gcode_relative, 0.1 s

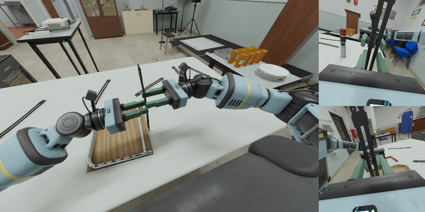R 462 -82 251, 0 100 0, 100 0 0, 42. L 460 -64 223, 0 -100 1, -100 0 0, 27. Base. Head -21 47. Camera 206 -28 496, 64 -24 -73, -35 -94 0

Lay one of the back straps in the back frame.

T1 G91 G1 X0.0 Y0.0 Z0.0 A0.0 B0.0 C0.0 S46.1
T2 G91 G1 X0.0 Y0.0 Z0.0 A0.0 B0.0 C0.0 S21.4
